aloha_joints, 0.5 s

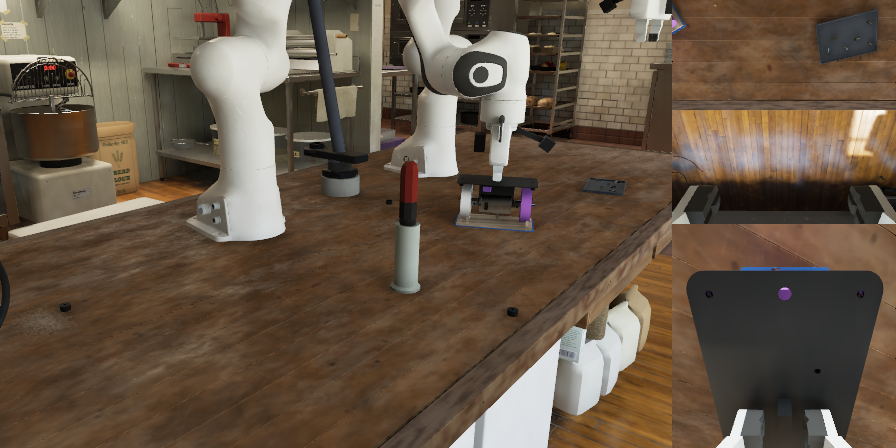R joints 18 20 27 132 -17 31 -147, 424 16 112, 0 0 -100, 42 -91 0, 24. L joints 3 -3 0 114 0 69 3, 599 332 387, 0 0 -100, 0 100 0, 80. Camera 974 -1153 396, -62 72 -30, 76 65 0
[0.055, -0.059, -0.002, 1.997, 0.000, 1.204, 0.052, 1.00, 0.314, 0.343, 0.465, 2.308, -0.297, 0.548, -2.569, 0.30]

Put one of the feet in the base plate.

[0.055, -0.059, -0.002, 1.997, 0.000, 1.204, 0.052, 1.00, 0.275, 0.207, 0.547, 2.386, -0.192, 0.487, -2.608, 0.38]
